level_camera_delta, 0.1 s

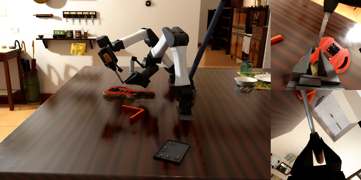R -126 307 1506, 17 13 -98, 86 -50 9, 29. L -48 403 1528, -76 60 -25, -31 1 95, 24. Camera 1262, 0 28 96, 100 -1 0

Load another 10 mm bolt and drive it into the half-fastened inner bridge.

R500497512500511511490 L500500500500500500500
